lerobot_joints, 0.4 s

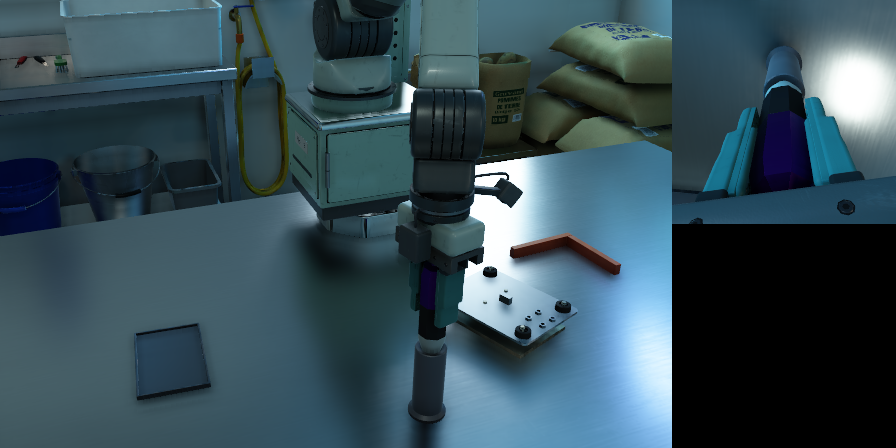R joints -1 53 -20 82 21 49 50, 559 -143 918, 0 0 -100, 97 24 0, 33. Camera 1160 -483 1364, -84 30 -44, 34 94 -1
{"j1.pos": -0.9, "j2.pos": 53.4, "j3.pos": -20.1, "j4.pos": 82.0, "j5.pos": 21.4, "j6.pos": 48.5, "j7.pos": 50.0, "grip.pos": 35}

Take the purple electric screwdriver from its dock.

{"j1.pos": -1.8, "j2.pos": 47.7, "j3.pos": -21.8, "j4.pos": 80.8, "j5.pos": 19.4, "j6.pos": 55.3, "j7.pos": 51.4, "grip.pos": 0}
